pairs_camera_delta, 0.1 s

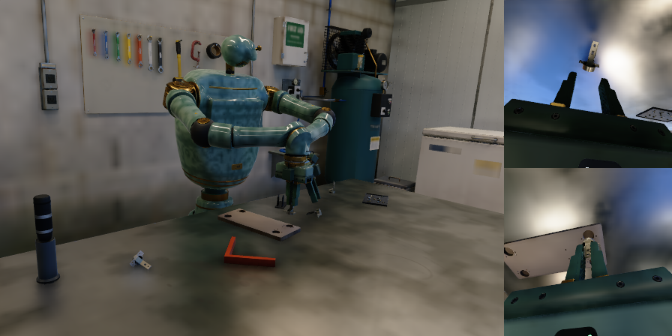R 128 107 1197, -4 98 21, 78 16 -60, 10. L 229 106 1347, 33 94 4, 37 -17 91, 38. Base. Camera 447, 4 -98 -21

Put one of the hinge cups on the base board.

R: position x=-1 y=+19 z=+3 rotation rx=-0.2 ry=+0.7 rz=+0.3 grip=-10 | L: position x=+0 y=+1 z=+1 rotation rx=+0.4 ry=+0.5 rz=-0.7 | base forward=+0 left=+0 turn_left=+0.0
